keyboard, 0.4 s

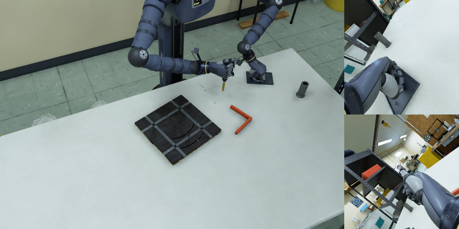R 316 1102 1262, 91 -13 40, 38 -18 -91, 0, tips 65 96 80, 22 34 63, 5 30 59, -12 27 53, -27 39 71. L 479 1370 1391, 5 100 -3, -86 6 51, 0, tips 17 -38 106, 19 -56 108, 7 -43 74, -9 -40 66, -21 -39 59. Base. Camera 1369, 0 77 64, 100 0 0

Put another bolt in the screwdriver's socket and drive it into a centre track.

L> thumb 0 2 0 index 0 1 0
